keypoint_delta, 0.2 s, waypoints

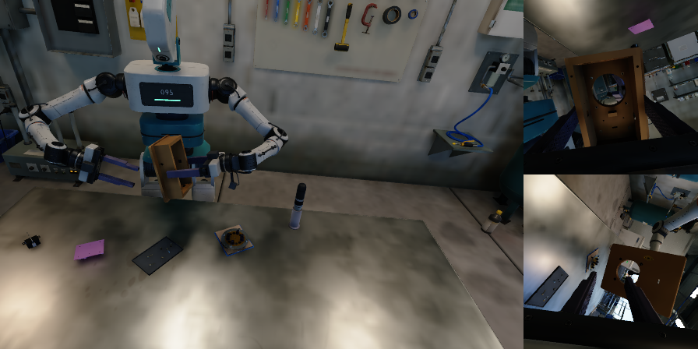R -411 641 877, 95 31 2, 29 -92 27, 56. L -249 593 885, -97 24 8, -13 -18 -97, 114. Base. Camera 855, 5 56 83, 100 -9 0

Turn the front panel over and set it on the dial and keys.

R499493478476527487492546516 L520498489505533515522547487 B500500500
